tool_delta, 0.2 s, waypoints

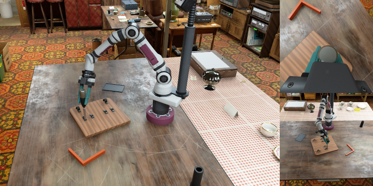R -292 779 1157, -17 87 -47, -94 0 35, 32. Camera 932, 2 52 85, 100 -3 0

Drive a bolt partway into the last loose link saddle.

R498499503499500500468
